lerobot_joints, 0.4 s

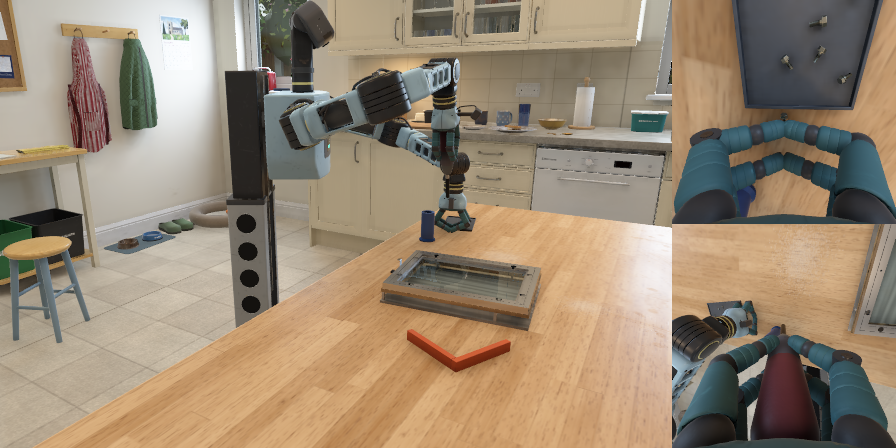R joints 112 49 -93 112 -72 84 -5, 446 -126 273, 12 21 -97, -36 -90 -24, 8, tips 19 -12 129, 19 12 129, -19 11 128, -19 -12 129. L joints 75 18 -94 77 78 -78 -137, 503 51 -1, 0 0 -100, 96 -29 0, 0, tips 19 5 108, 19 -5 108, -19 -6 108, -19 5 108. Torso joints 635. Base. Camera 198 -1501 485, -4 96 -28, 100 3 -1
{"right_j1.pos": 112.5, "right_j2.pos": 49.3, "right_j3.pos": -92.9, "right_j4.pos": 111.6, "right_j5.pos": -72.2, "right_j6.pos": 83.9, "right_j7.pos": -4.9, "right_grip.pos": 7, "right_thumb_x.pos": 18.6, "right_thumb_y.pos": -12.0, "right_thumb_z.pos": 129.4, "right_index_x.pos": 18.6, "right_index_y.pos": 11.8, "right_index_z.pos": 128.7, "right_middle_x.pos": -18.6, "right_middle_y.pos": 11.3, "right_middle_z.pos": 128.5, "right_ring_x.pos": -18.6, "right_ring_y.pos": -11.6, "right_ring_z.pos": 129.4, "left_j1.pos": 74.8, "left_j2.pos": 18.3, "left_j3.pos": -94.4, "left_j4.pos": 76.8, "left_j5.pos": 77.6, "left_j6.pos": -77.9, "left_j7.pos": -136.8, "left_grip.pos": 0, "left_thumb_x.pos": 18.6, "left_thumb_y.pos": 4.8, "left_thumb_z.pos": 108.2, "left_index_x.pos": 18.6, "left_index_y.pos": -4.9, "left_index_z.pos": 108.2, "left_middle_x.pos": -18.6, "left_middle_y.pos": -5.7, "left_middle_z.pos": 108.3, "left_ring_x.pos": -18.6, "left_ring_y.pos": 4.9, "left_ring_z.pos": 108.4, "t1.pos": 635.0, "forward.pos": 0.0, "left.pos": 0.0, "turn_left.pos": 0.0}

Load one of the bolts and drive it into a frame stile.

{"right_j1.pos": 112.6, "right_j2.pos": 49.3, "right_j3.pos": -92.8, "right_j4.pos": 111.6, "right_j5.pos": -72.1, "right_j6.pos": 84.0, "right_j7.pos": -4.9, "right_grip.pos": 0, "right_thumb_x.pos": 17.1, "right_thumb_y.pos": -1.8, "right_thumb_z.pos": 125.2, "right_index_x.pos": 21.6, "right_index_y.pos": -8.0, "right_index_z.pos": 117.8, "right_middle_x.pos": -15.6, "right_middle_y.pos": -6.7, "right_middle_z.pos": 118.5, "right_ring_x.pos": -15.6, "right_ring_y.pos": 7.3, "right_ring_z.pos": 119.5, "left_j1.pos": 74.2, "left_j2.pos": 18.2, "left_j3.pos": -94.6, "left_j4.pos": 76.6, "left_j5.pos": 77.1, "left_j6.pos": -77.0, "left_j7.pos": -136.9, "left_grip.pos": 0, "left_thumb_x.pos": 18.6, "left_thumb_y.pos": 0.0, "left_thumb_z.pos": 104.1, "left_index_x.pos": 18.6, "left_index_y.pos": 3.0, "left_index_z.pos": 102.2, "left_middle_x.pos": -18.6, "left_middle_y.pos": 3.2, "left_middle_z.pos": 101.4, "left_ring_x.pos": -18.6, "left_ring_y.pos": -3.9, "left_ring_z.pos": 101.5, "t1.pos": 635.2, "forward.pos": 0.0, "left.pos": 0.0, "turn_left.pos": 0.0}
